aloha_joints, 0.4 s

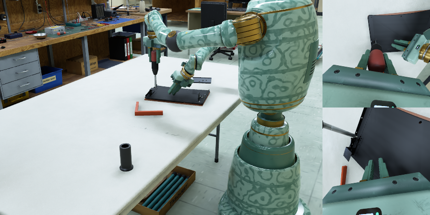R joints 76 4 -104 90 55 -88 -18, 501 64 36, 58 10 -81, -44 -80 -41, 16. L joints 83 3 -57 55 107 -133 -4, 605 62 193, 0 0 -100, -100 9 0, 36. Torso joints 296. Base. Camera -322 1530 648, 48 -79 -38, -86 -51 -2
[1.447, 0.054, -1.000, 0.956, 1.860, -2.315, -0.064, 0.33, 1.325, 0.068, -1.807, 1.567, 0.954, -1.536, -0.309, 0.14, 0.296, 0.000, 0.000, 0.000]

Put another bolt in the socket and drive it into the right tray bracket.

[1.433, 0.052, -0.999, 0.950, 1.834, -2.292, -0.084, 0.24, 1.320, 0.067, -1.810, 1.562, 0.947, -1.529, -0.310, 0.14, 0.296, 0.000, 0.000, 0.000]
